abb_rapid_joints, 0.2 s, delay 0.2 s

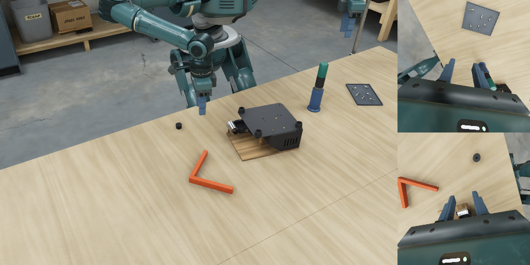R joints 112 68 -122 108 -86 77 -32, 424 -350 117, 1 0 -100, -94 35 -1, 40. L joints 91 55 -73 107 96 -107 113, 433 252 242, 1 0 -100, 86 -50 0, 40. Torso joints 338. Base. Camera 1260 -852 794, -67 40 -63, 51 86 0
T_ROB_R: MoveAbsJ [112.4,67.7,-122.3,107.6,-85.8,76.6,-32.1], vmax, fine, tool0;
T_ROB_R: g_MoveTo 39.5;
T_ROB_L: MoveAbsJ [90.8,54.6,-72.9,107.1,95.6,-106.8,113.1], vmax, fine, tool0;
T_ROB_L: g_MoveTo 40.4;
Set_torso [337.5];
Set_base [0.0,0.0,0.0];

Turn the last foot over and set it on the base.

T_ROB_R: MoveAbsJ [110.1,81.2,-124.9,116.2,-94.1,75.1,-50.0], vmax, fine, tool0;
T_ROB_R: g_MoveTo 44.1;
Set_base [0.0,-0.2,0.0];
